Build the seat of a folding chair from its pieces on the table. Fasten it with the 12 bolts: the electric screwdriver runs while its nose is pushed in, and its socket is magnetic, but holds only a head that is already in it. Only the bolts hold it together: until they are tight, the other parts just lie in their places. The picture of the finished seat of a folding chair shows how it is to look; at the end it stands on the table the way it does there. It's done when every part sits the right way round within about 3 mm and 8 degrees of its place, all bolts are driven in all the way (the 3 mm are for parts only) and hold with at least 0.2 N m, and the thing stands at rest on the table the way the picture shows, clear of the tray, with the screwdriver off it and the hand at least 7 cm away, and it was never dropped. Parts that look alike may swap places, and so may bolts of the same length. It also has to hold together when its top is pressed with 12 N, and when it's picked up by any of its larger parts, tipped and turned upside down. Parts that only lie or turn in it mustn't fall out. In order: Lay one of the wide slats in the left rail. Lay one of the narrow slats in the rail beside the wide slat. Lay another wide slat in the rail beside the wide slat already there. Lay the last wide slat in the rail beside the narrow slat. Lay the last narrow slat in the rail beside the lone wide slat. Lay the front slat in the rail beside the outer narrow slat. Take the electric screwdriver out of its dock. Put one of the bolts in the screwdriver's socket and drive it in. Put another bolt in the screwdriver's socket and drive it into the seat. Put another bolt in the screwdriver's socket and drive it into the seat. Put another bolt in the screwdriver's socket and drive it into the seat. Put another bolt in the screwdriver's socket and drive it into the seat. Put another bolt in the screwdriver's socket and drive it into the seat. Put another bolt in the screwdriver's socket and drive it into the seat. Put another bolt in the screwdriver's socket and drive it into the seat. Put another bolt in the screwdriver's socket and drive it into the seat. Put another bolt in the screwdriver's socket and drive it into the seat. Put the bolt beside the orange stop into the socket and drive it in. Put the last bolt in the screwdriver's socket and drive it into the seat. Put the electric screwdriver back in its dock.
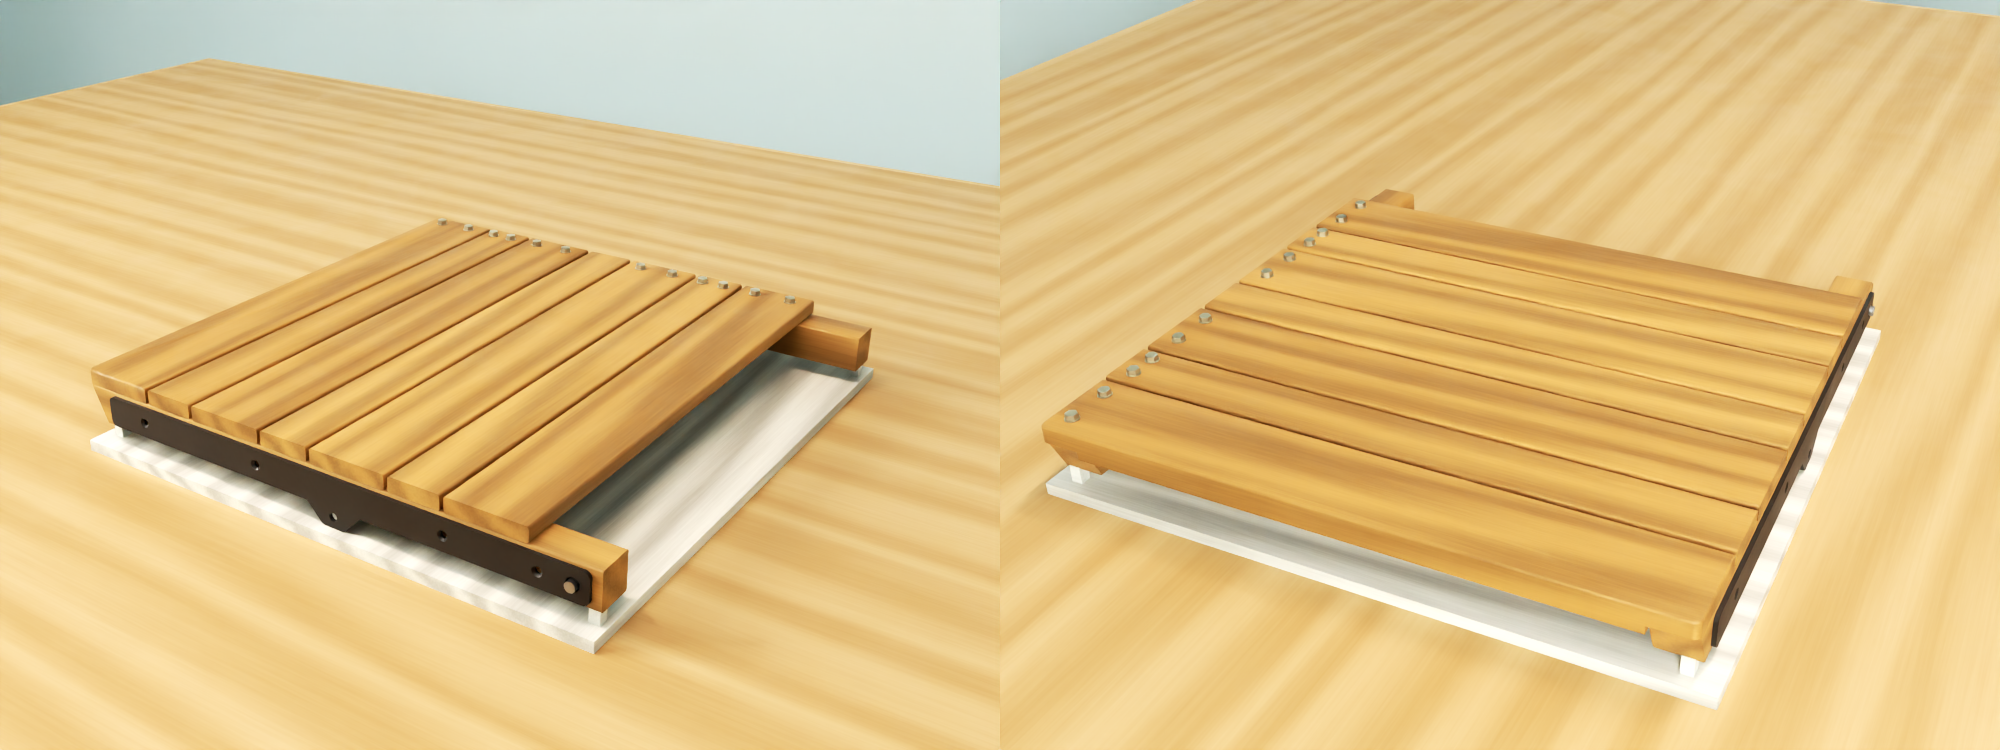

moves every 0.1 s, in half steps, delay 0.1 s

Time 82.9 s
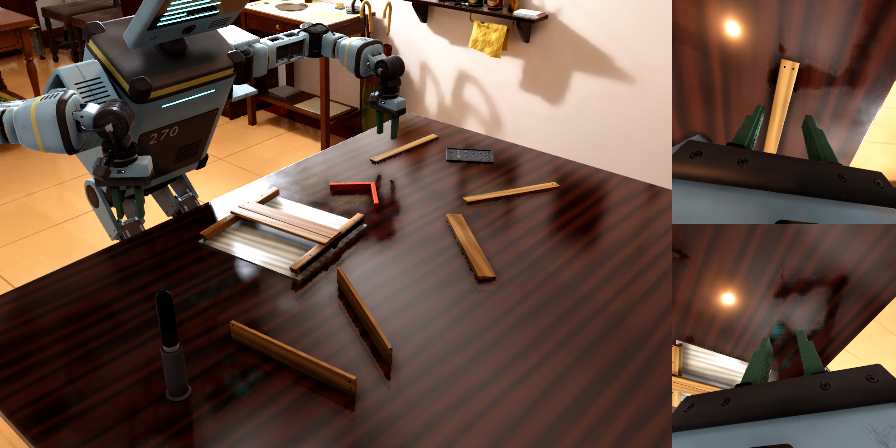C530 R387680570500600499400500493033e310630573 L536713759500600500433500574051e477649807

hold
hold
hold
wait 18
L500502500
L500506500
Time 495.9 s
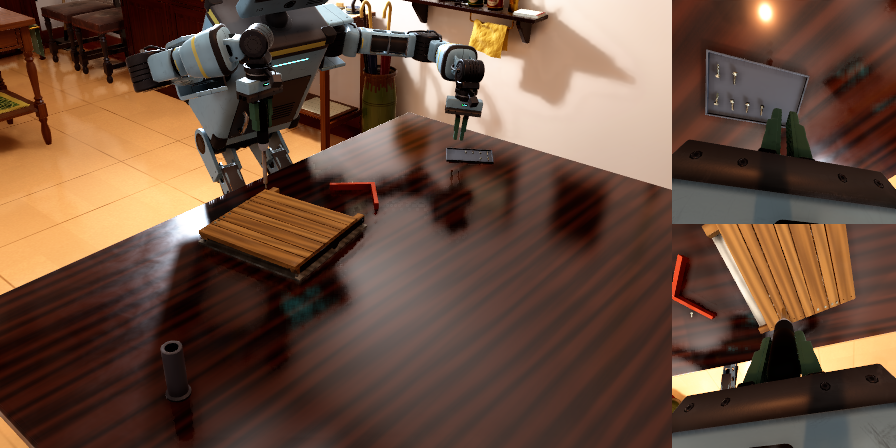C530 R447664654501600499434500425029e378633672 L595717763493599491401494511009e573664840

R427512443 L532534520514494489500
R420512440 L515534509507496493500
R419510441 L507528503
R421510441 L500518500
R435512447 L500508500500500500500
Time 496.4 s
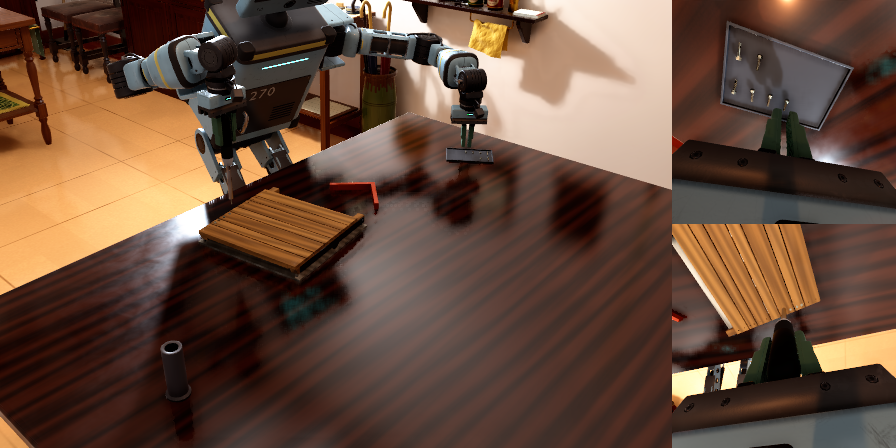C530 R426667638501600499434500425029e365638675 L601725767501600500400501506009e573665838

R449514454e481504508
R465516468
R479518483
R488518493
R496514498
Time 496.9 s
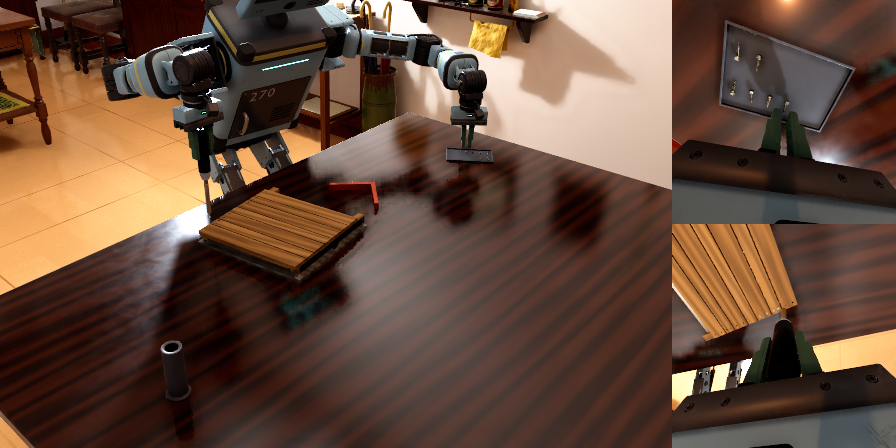C530 R415672629500600499433500425029e360640676 L601726767501600500400501506009e573666838

R500508500
hold
hold
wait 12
R500502500
R500508500
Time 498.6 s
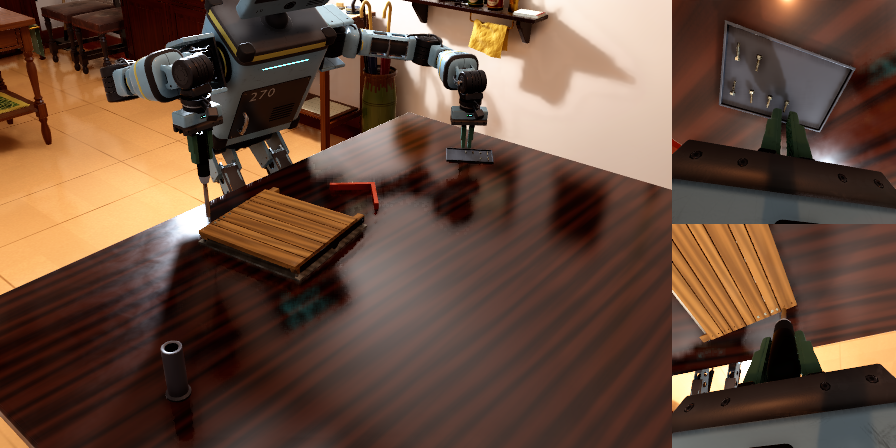C530 R415674629500600499434500425029e359641676 L601726767500600500400501506009e573666838

R502512499
R501512497
R501510497
R500506500
R500504500
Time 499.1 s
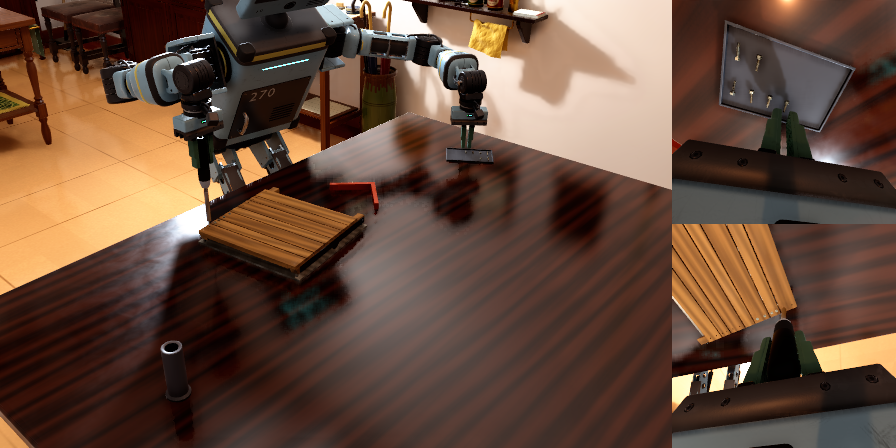C530 R415677628500600499434500425029e359642676 L601726767500600500400501506009e573666838

hold
R500500500
R501500502
R501502502
hold
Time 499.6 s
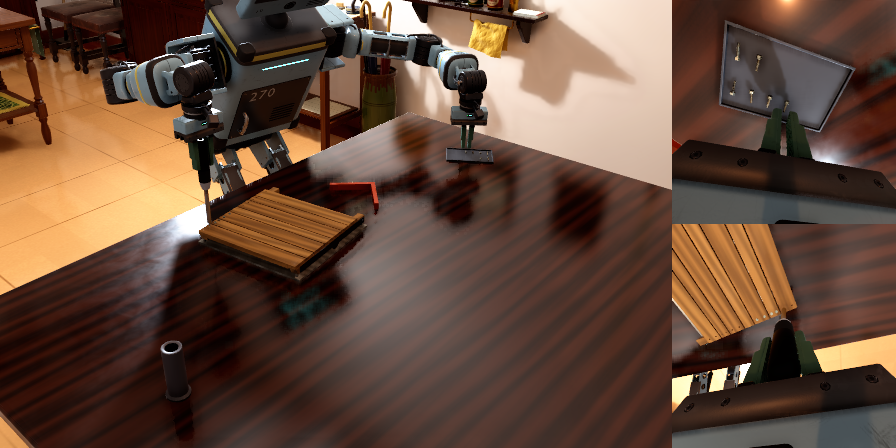C530 R415678628500600499434500425029e359642676 L601726767500600500400501506009e573666838

R500500500
R500502500
hold
R500500500
R500500500
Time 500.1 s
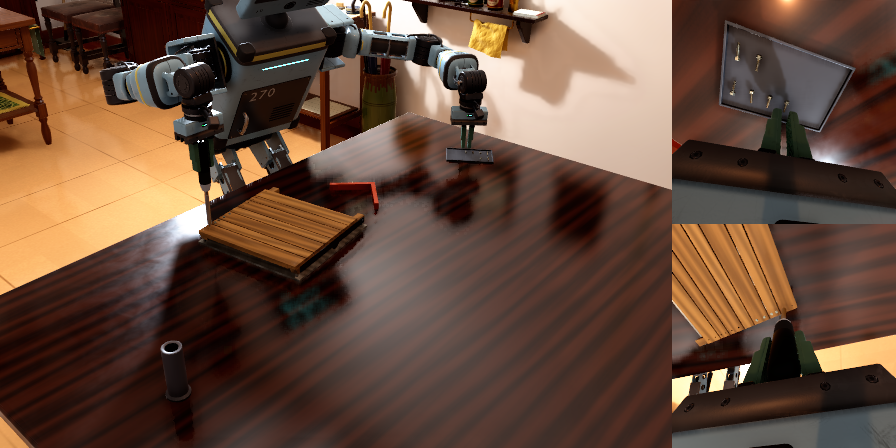C530 R415679628500600499434500425029e359643676 L601726767500600500400501506009e573666838

R500502500
hold
R500502500
hold
hold
R500504500
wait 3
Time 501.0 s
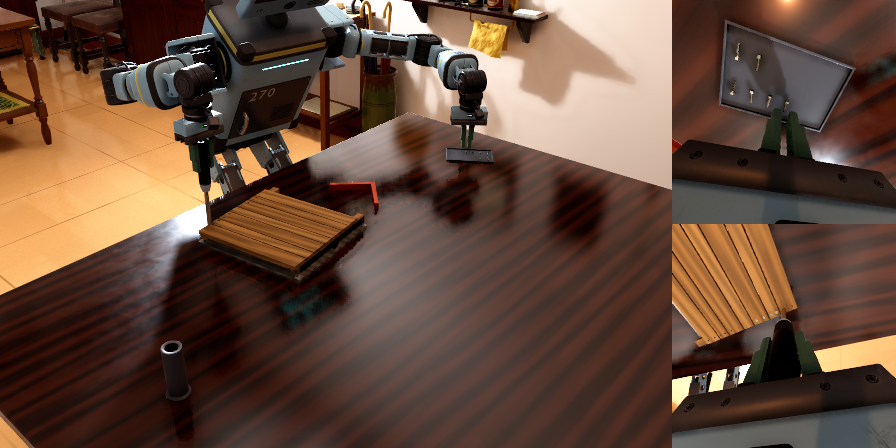C530 R415679628500600499434499425029e358643676 L601726767500600500400501506009e573666838

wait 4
R500506500
R500508500
R500510500
R500510500
hold
hold
